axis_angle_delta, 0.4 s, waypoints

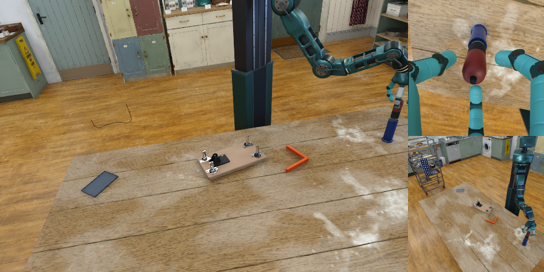R 569 190 211, 4 4 -100, -77 -63 -5, 55, tips 0 -37 153, 31 18 153, -31 18 152. Base. Camera 897 -1123 870, -67 48 -56, 64 76 -11

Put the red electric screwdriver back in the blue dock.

position: 0.0 0.0 5.0; rotation: -0.44 0.88 0.14 0.3; gripper: 5.6; thumb: 0.0 0.0 0.0; index: 0.0 0.0 0.0; middle: 0.0 0.0 0.0
base: 0.0 0.0 0.0
